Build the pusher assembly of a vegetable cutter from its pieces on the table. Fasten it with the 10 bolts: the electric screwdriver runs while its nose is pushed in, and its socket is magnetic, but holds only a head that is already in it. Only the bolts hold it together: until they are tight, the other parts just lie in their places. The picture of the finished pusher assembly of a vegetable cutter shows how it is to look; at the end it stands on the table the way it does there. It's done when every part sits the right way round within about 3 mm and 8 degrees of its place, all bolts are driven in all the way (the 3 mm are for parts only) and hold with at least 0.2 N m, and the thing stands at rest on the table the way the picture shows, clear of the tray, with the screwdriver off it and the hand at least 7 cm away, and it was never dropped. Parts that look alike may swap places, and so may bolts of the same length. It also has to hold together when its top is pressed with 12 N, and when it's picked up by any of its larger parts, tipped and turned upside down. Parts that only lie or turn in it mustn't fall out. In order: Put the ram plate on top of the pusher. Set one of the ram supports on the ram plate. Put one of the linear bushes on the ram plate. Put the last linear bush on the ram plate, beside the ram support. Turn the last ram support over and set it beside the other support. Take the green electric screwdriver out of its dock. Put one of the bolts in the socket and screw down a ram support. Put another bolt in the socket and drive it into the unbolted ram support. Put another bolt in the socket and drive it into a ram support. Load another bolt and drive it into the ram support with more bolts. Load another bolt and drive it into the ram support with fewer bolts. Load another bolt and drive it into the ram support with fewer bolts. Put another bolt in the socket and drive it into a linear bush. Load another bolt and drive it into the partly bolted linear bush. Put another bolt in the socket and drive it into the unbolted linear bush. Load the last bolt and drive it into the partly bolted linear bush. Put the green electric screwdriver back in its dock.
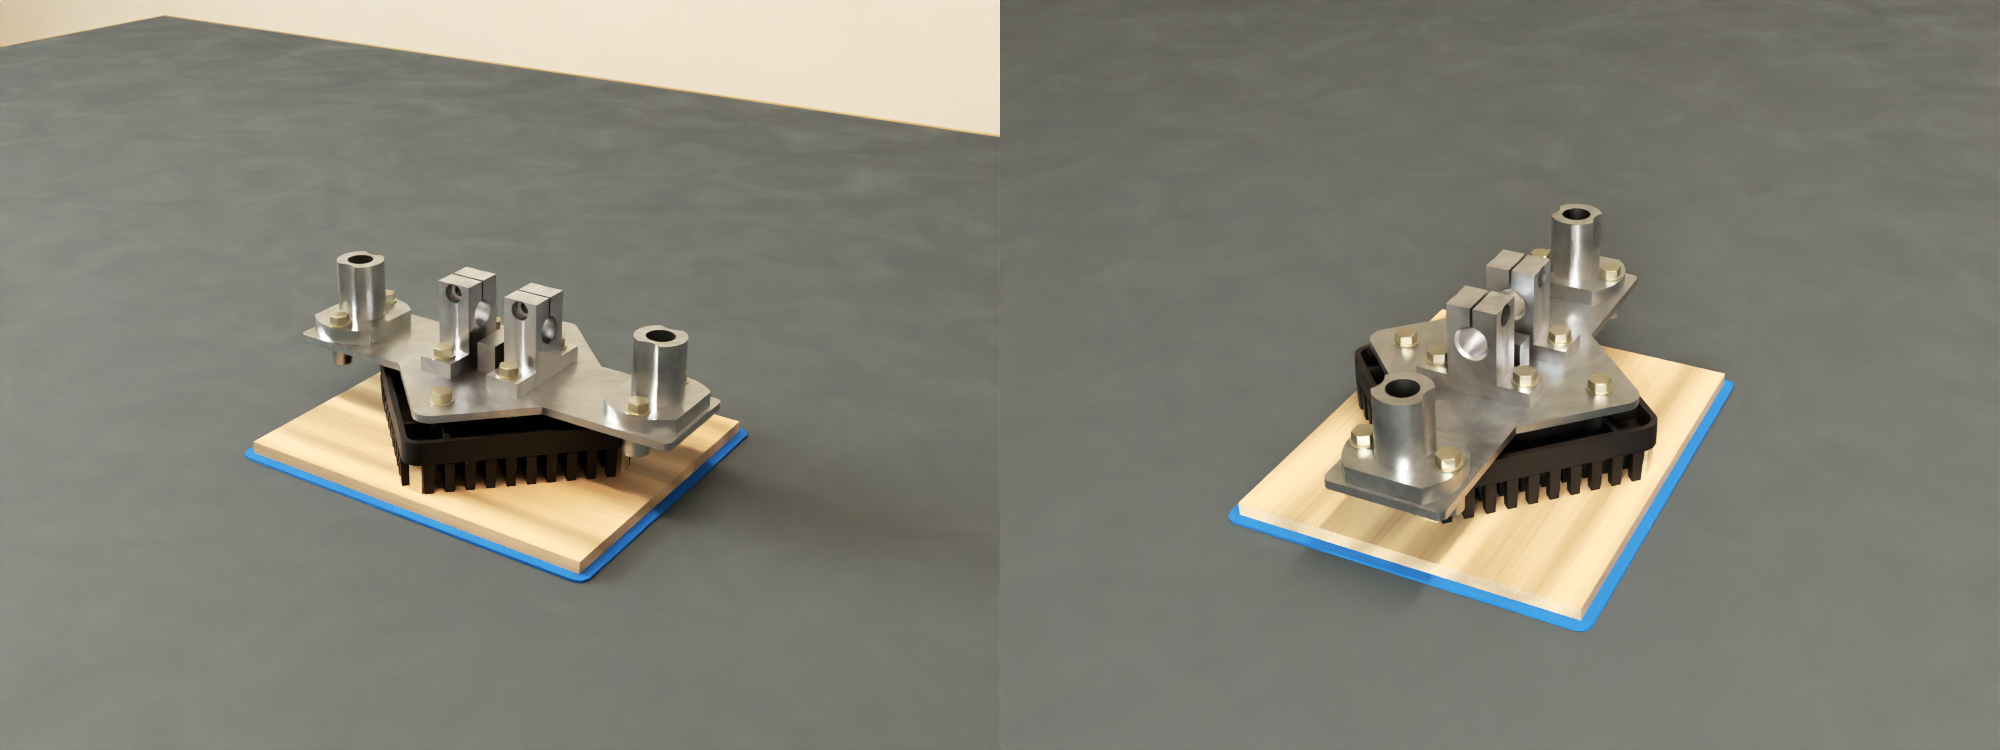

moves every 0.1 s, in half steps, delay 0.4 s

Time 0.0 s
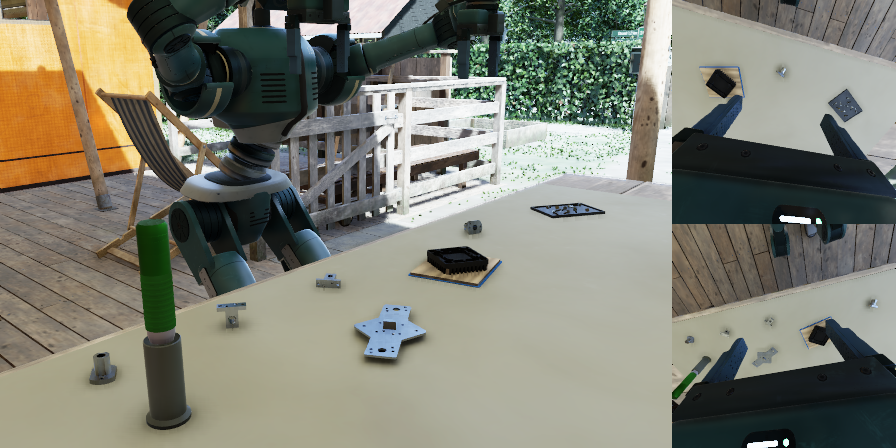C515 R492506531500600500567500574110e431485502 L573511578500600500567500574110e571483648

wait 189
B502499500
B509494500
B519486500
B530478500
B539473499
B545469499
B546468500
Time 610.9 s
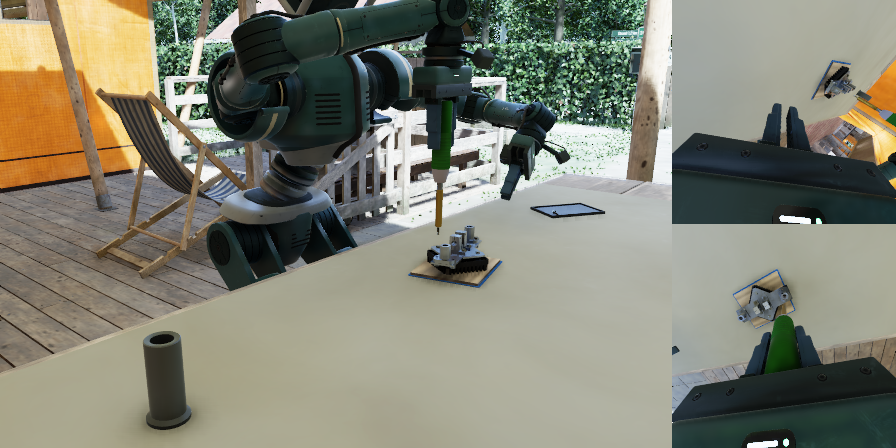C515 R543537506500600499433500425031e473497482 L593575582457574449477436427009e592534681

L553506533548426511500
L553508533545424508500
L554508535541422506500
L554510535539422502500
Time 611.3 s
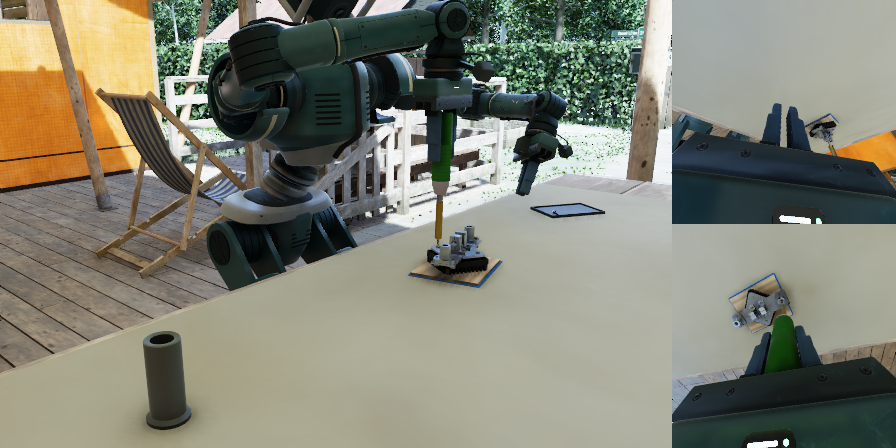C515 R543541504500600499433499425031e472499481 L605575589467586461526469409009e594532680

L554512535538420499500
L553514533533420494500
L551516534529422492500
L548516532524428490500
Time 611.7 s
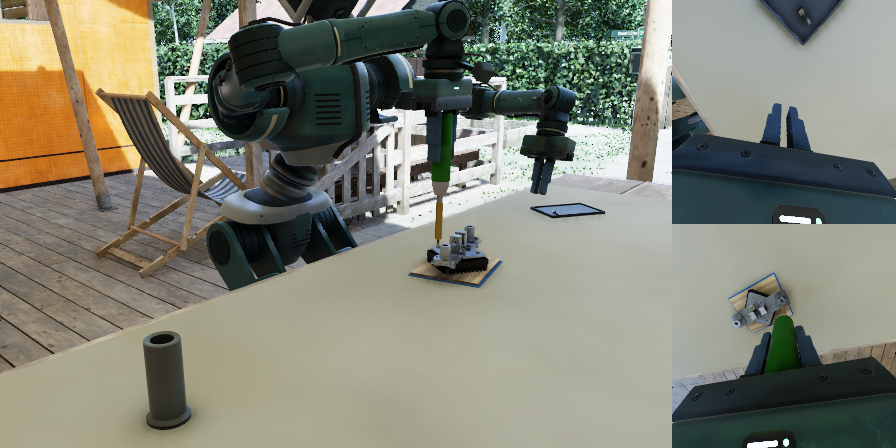C515 R543541504500600499433499425031e472499481 L616577597480595476574499433009e595531678

L543516527520436490500
L530512518514454493500
L517508511509472495500
L507504505504488495500
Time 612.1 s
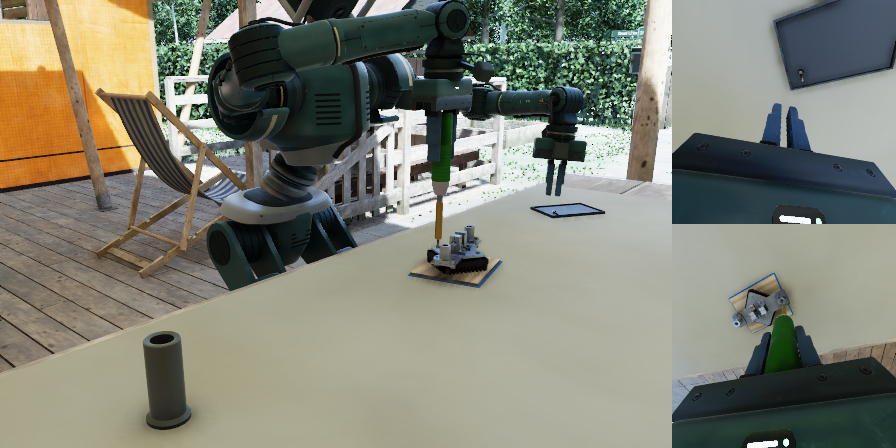C515 R543541504500600499433499425031e472499481 L628580604493599492599505485009e596531675

L504500503
L500500500500500500500
hold
hold
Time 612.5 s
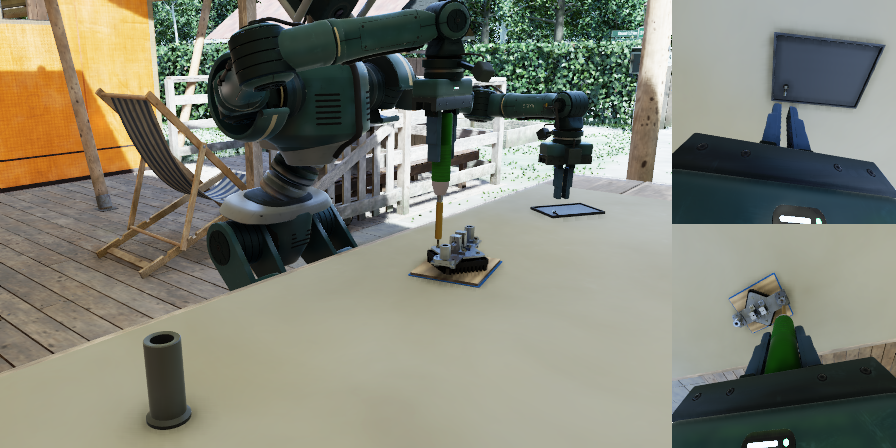C515 R543541504500600499433499425031e472499481 L633582608500600500599500515009e597532673

hold
hold
hold
hold
hold
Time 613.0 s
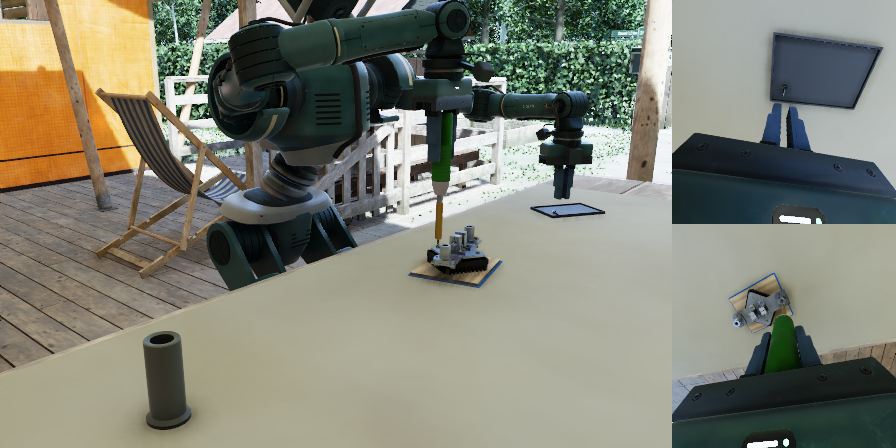C515 R543541504500600499433499425031e472499481 L633582608500600500599500515009e597532673

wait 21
R500500500 L498504501
R501502502 L499506503500502500500
R501502502 L497508504
R501502502 L497510504
R500502500 L496512505
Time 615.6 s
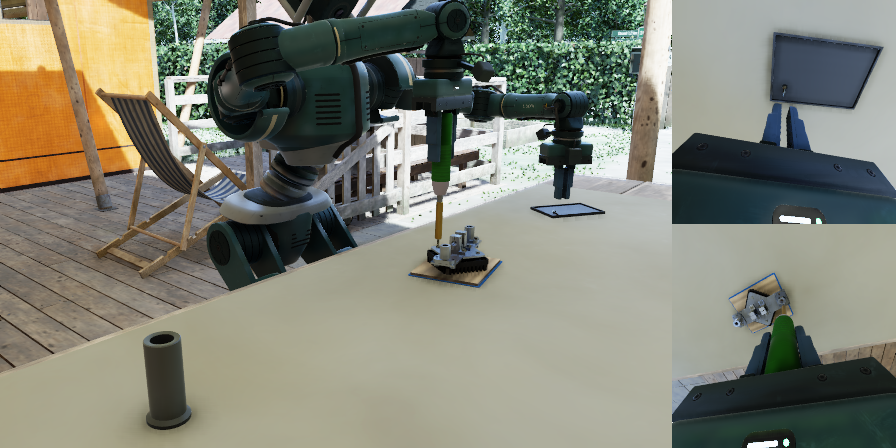C515 R543541504500600499433499425031e472499481 L633582608500600500599500515009e597532673

R498502501 L496512505500502500500
R498502501 L497510504
R498502501 L498510501
R500502500 L499512503
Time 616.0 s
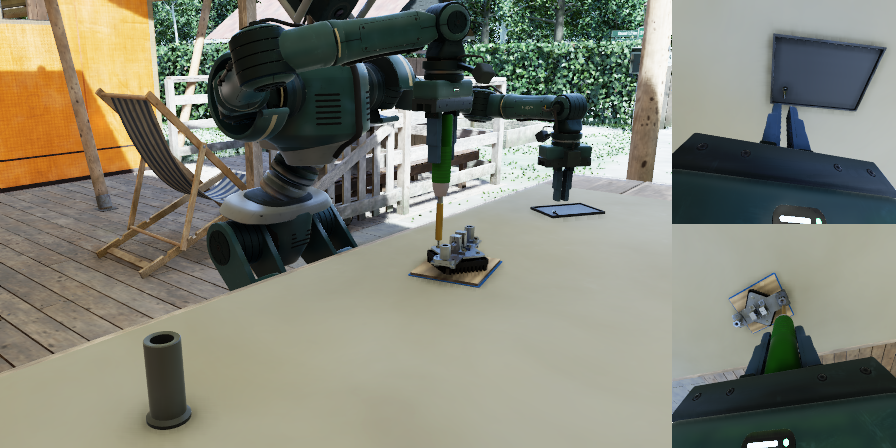C515 R543542505500600499433500425031e472500481 L633584608500600500599500514009e597532674

L499512503
R500500500 L499512503
R500502500 L498512501500502500500
R500504500 L498510501
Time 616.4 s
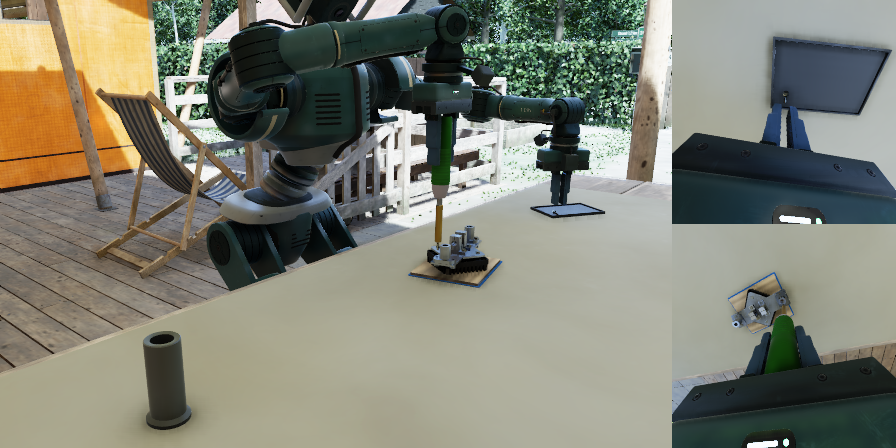C515 R543543505500600499433499425031e472500481 L632586609500600500599500513009e596533675

R498502501 L500510500
R498502501 L500510500
L500510500
R500502500 L500508500
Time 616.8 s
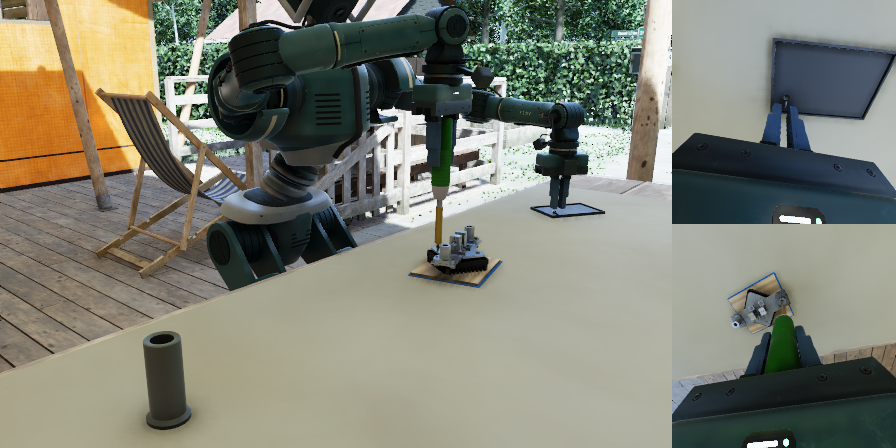C515 R543544505500600499433499425031e472500481 L632589609500600500599500513009e596533675

L500506500
R501502502 L499504503
R501502502 L497502508
R501502502 L497500511
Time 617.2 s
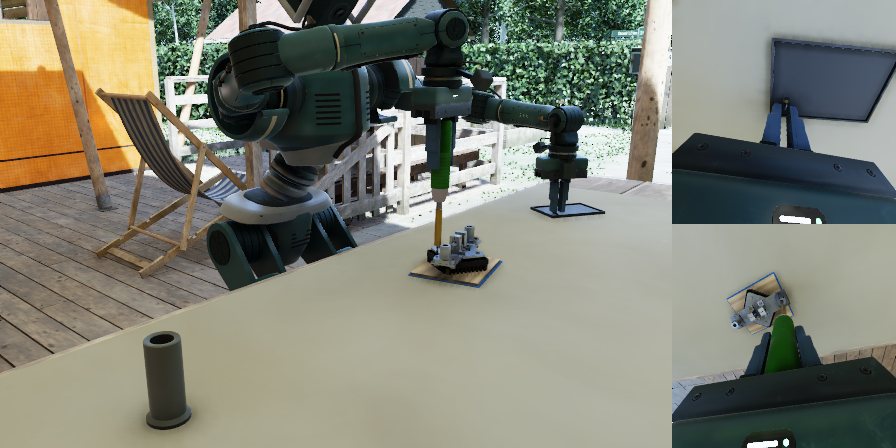C515 R542545505500600499433499425031e472501481 L632591609500600500599500513009e596534675

R500502500 L497500508
L502502504
R500500500 L502506499
R500502500 L501506497
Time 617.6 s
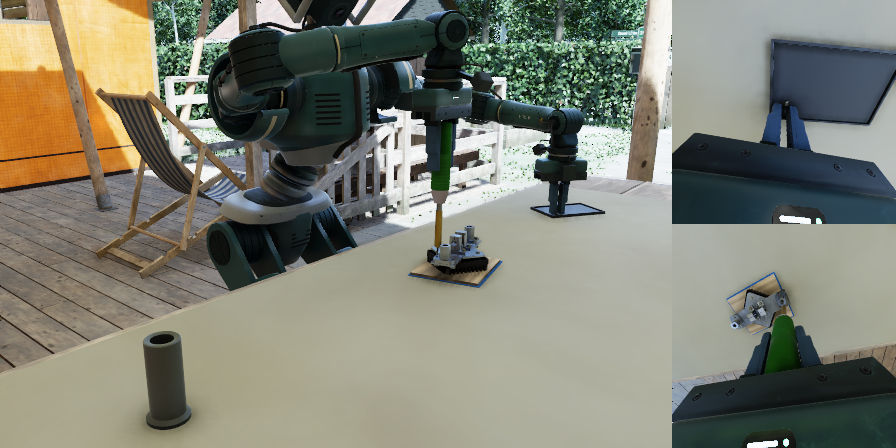C515 R543545505500600499433499425031e472501481 L632592610500600500599500512009e596534675

R500506500 L499504498
R500508500 L500502500
R500510500
hold
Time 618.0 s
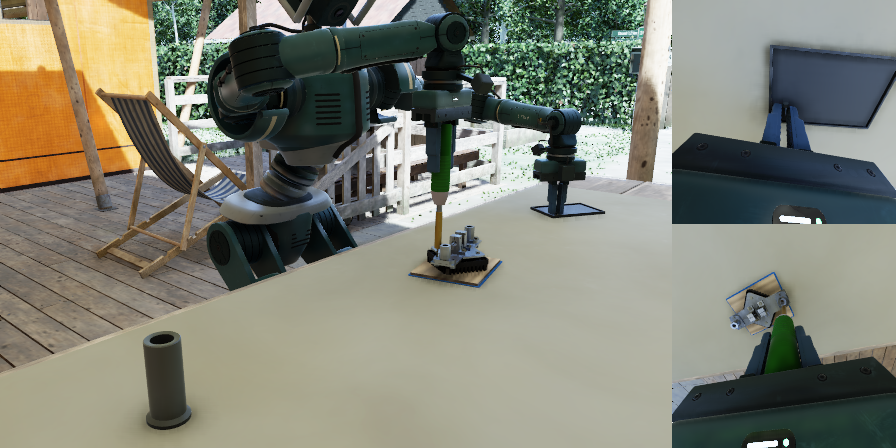C515 R543546505500600499433500425031e472502481 L632593611500600500599500512009e595534676

L500502500500500500491
hold
hold
R499506498
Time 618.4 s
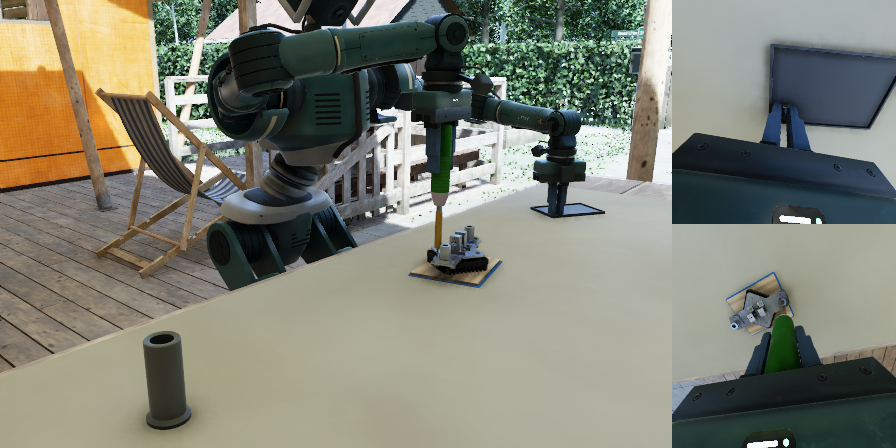C515 R543546505500600499433499425031e472502481 L632593611500600500599500512009e595534676

hold
hold
hold
hold
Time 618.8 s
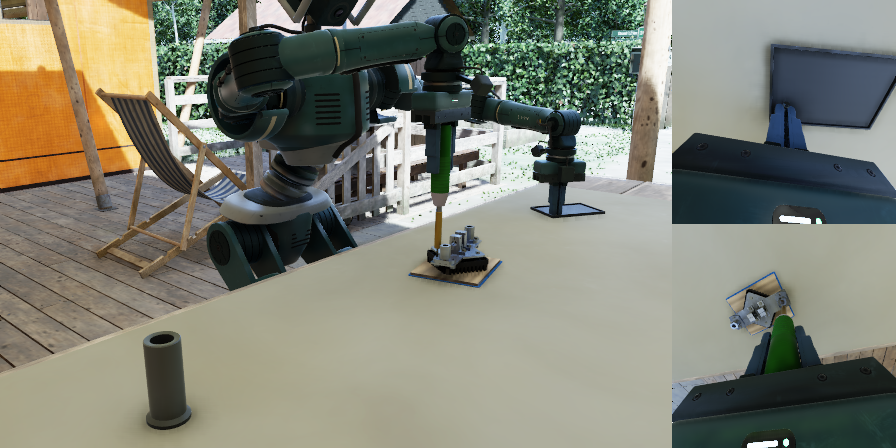C515 R542546505500600499433500425031e472502481 L631593611500600500599500512003e595534676

hold
hold
R501500497
R503496496
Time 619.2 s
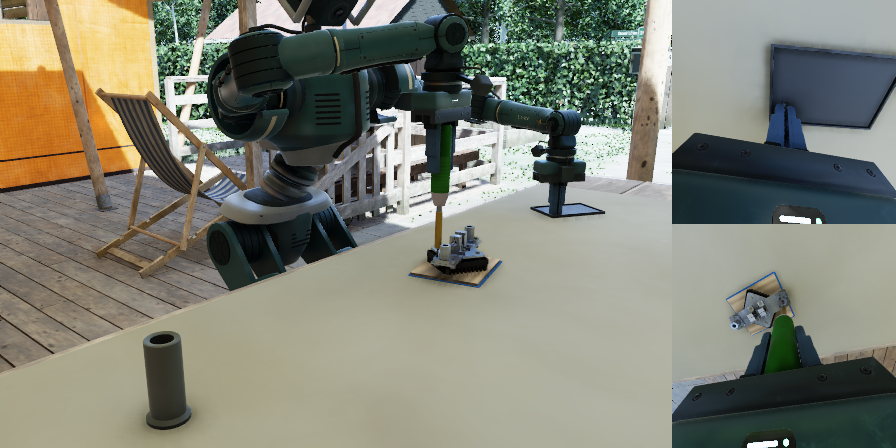C515 R543546505501600499433500425031e472502481 L631593611500600500599500512003e595534676

R504498498
R503500501
R501500502
R499500503
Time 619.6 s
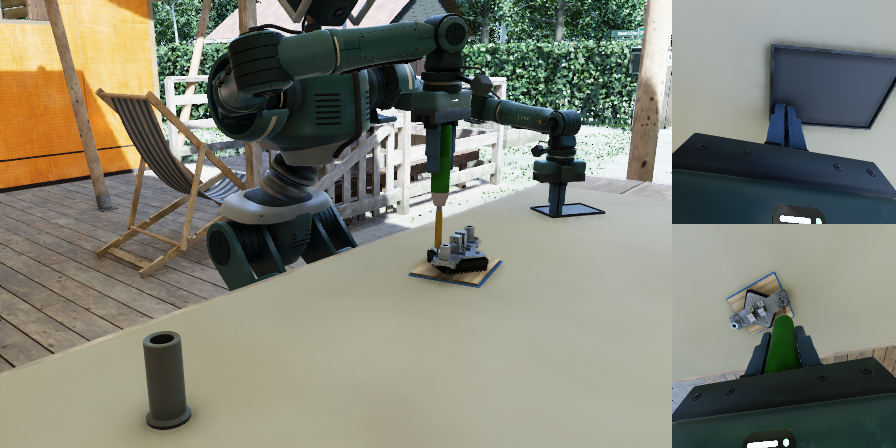C515 R542546505501600499433500425031e472502481 L631593611500600500599500512003e595534676

R497500504
R496500502
R496500497
hold
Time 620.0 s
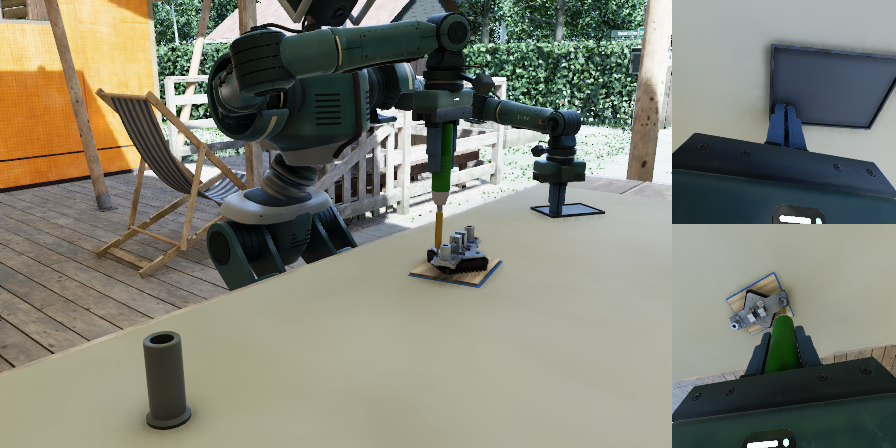C515 R543546505500600499433499425031e473502481 L631593611500600500599500512003e595534676

R500500496
R502500495
R503500496
R504500500
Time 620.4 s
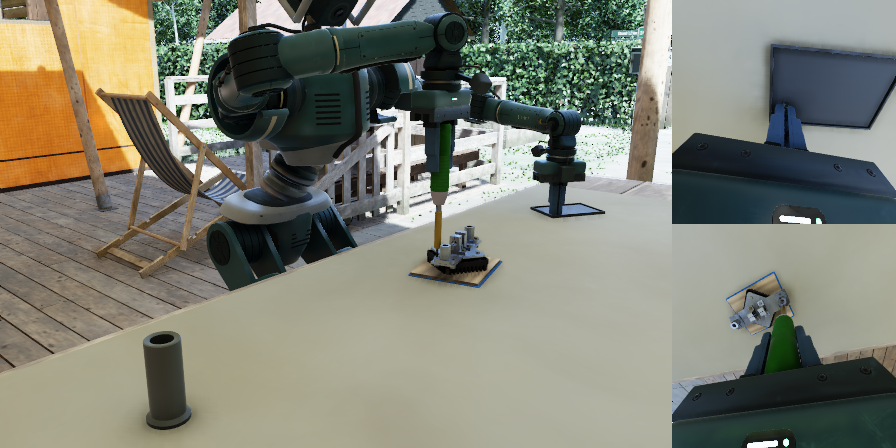C515 R542546505501600499433500425031e472502481 L631593611500600500599500512003e595534676

R504500503
R502500504
hold
R499500503
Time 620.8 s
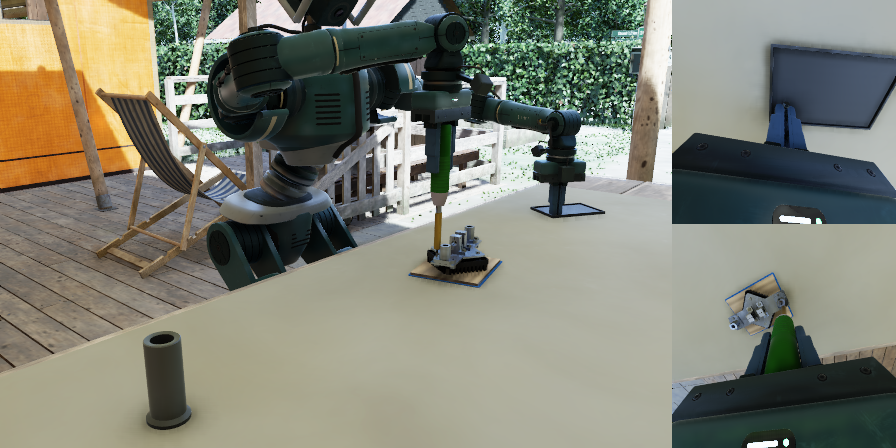C515 R542546504500600499433500425031e472502481 L631593611500600500599500512003e595534676

hold
R500502500
hold
hold
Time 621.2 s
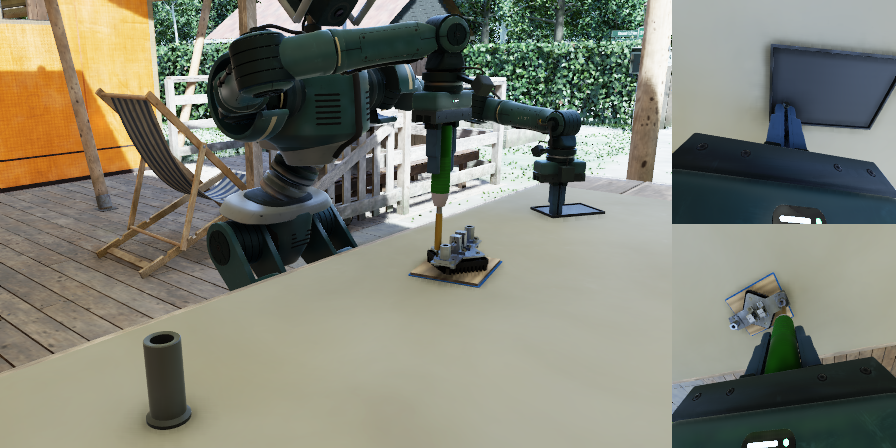C515 R543546504500600499433499425031e472502481 L631593611500600500599500512003e595534676

hold
hold
Re509542495
hold
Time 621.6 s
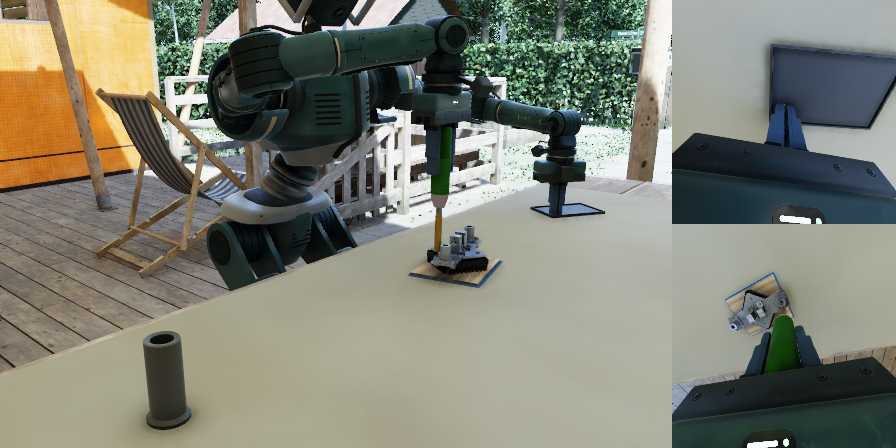C515 R542547504500600499433499425031e472502481 L631593611500600500599500512003e595534676

R500506500
R501508502
R501512502
R500514500
R500516500
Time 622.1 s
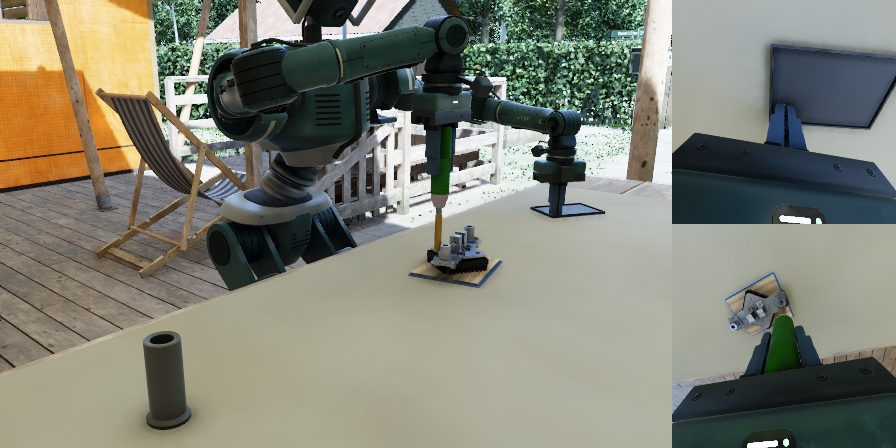C515 R542547504500600499433499425031e473508480 L631593611500600500599500512003e595534676

hold
hold
hold
hold
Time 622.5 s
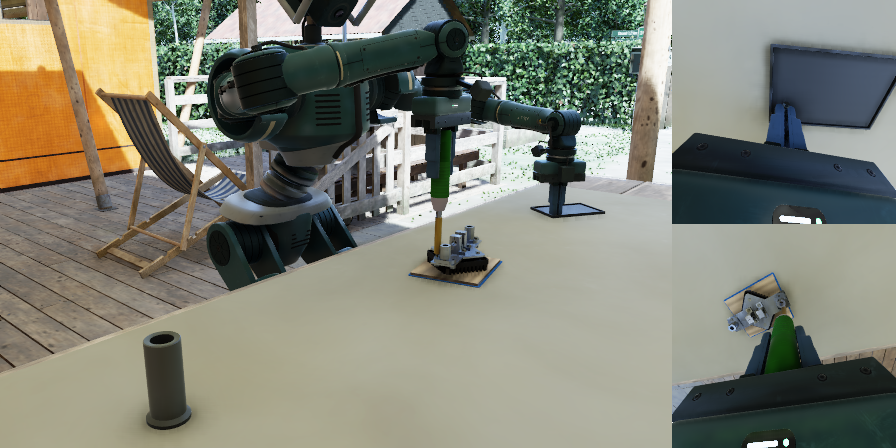C515 R542549505500600498433499425031e473508480 L632593611500600500599500512003e595534676

hold
Re501516497
hold
R501510502
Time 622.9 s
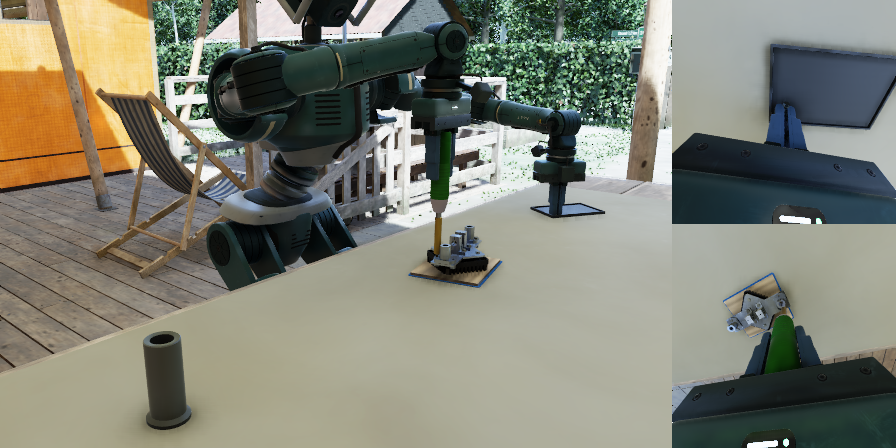C515 R542549504500600498433499425031e473508480 L632593611500600500599500512003e595534676

R501512502
hold
hold
hold
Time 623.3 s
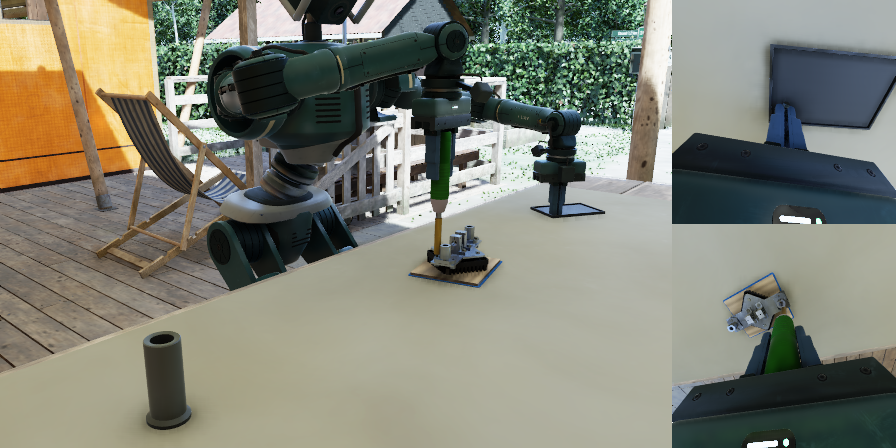C515 R542549504500600498433499425031e474510480 L632593611500600500599500513003e595533676

R500512500
hold
hold
hold
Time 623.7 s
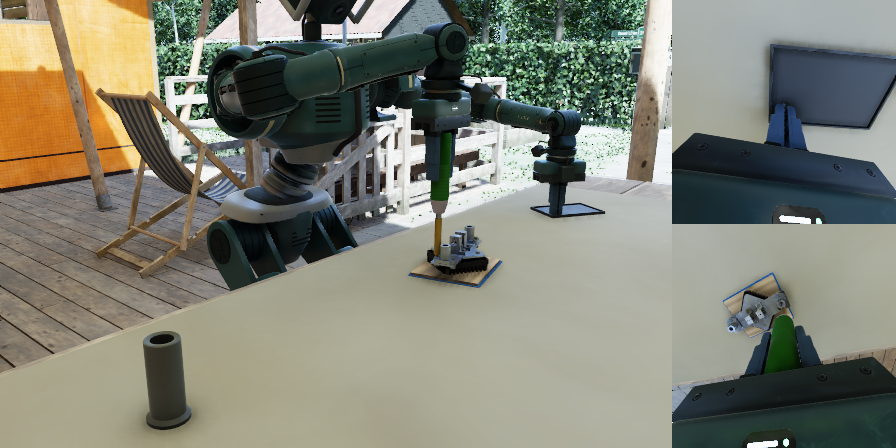C515 R542550505500600498433499425031e474510480 L632593611500600500599500513003e595533676

R501510502
hold
R501512502
hold
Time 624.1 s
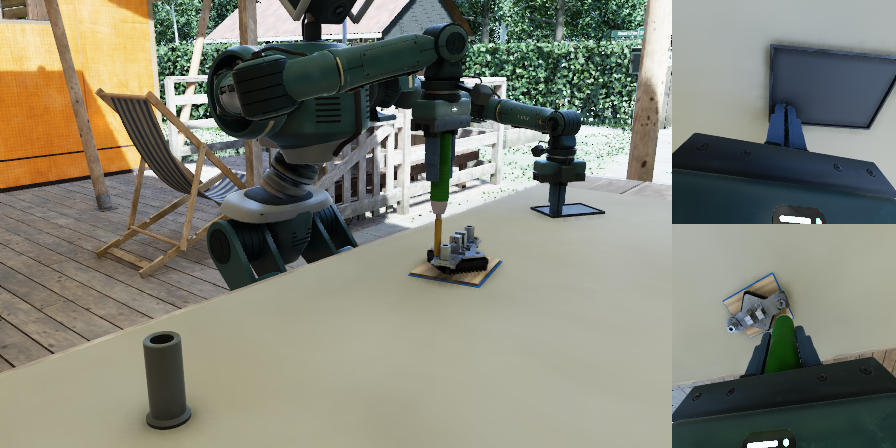C515 R542550504500600498433499425031e473510480 L632593611500600500599500513003e595533676

hold
hold
hold
R501512502
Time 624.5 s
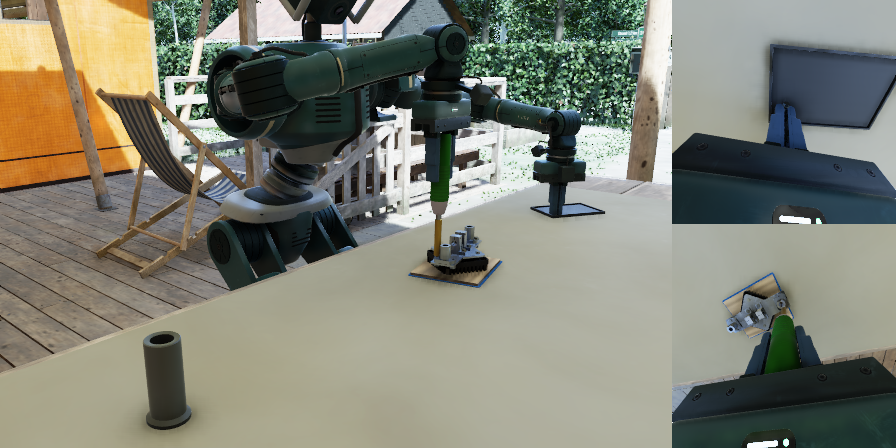C515 R542550504500600498433499425031e474510480 L632593611500600500599500513003e595533676

hold
hold
hold
R500512500
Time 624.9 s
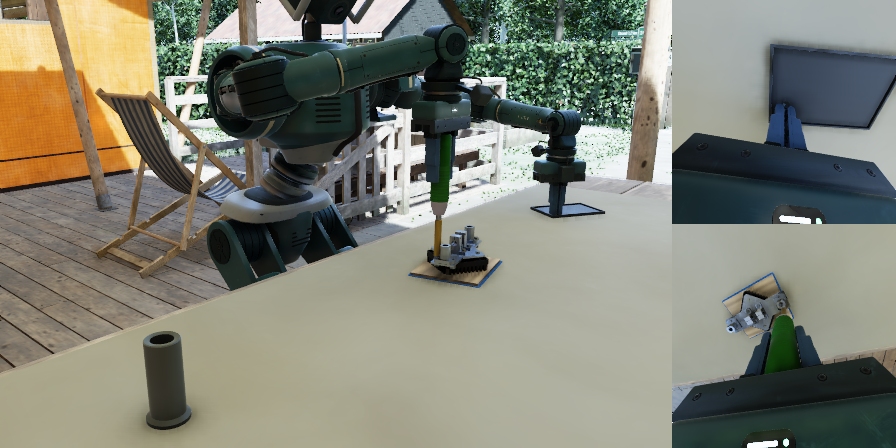C515 R542550504500600498433499425031e474510480 L632593611500600500599500513003e595533676

hold
hold
hold
R501512502
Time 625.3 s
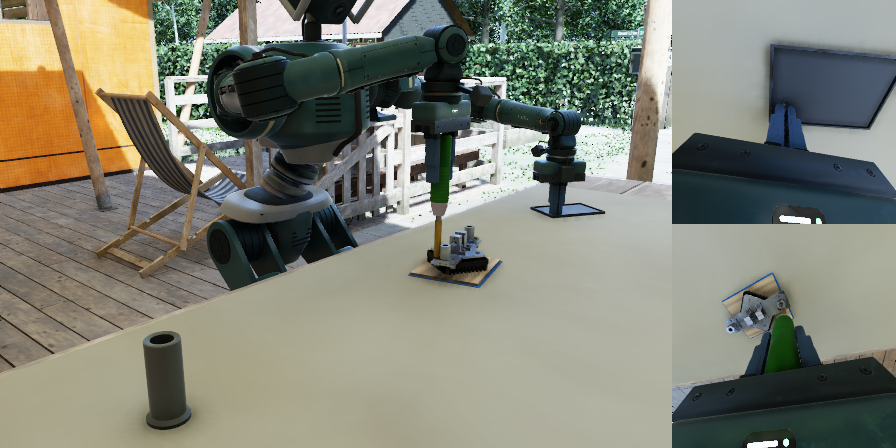C515 R542550505500600498433499425031e474511480 L632593611500600500599500513003e595533676

hold
hold
hold
hold
